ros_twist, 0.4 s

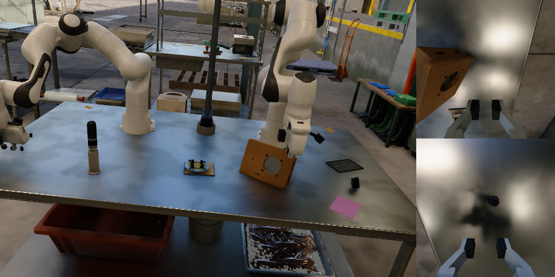R 467 -792 801, -18 6 -98, 12 99 4, 30. L 559 329 949, -1 0 -100, 100 0 -1, 17. Camera 1668 51 1460, -91 -2 -40, -6 99 9

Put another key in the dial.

right_twist: {linear: {x: -0.079, y: 0.031, z: 0.007}, angular: {x: 0.05, y: -0.31, z: 1.18}}
right_gripper: {position: 0.024}
left_twist: {linear: {x: 0.000, y: 0.001, z: 0.000}, angular: {x: 0.00, y: 0.00, z: 0.00}}
left_gripper: {position: 0.017}
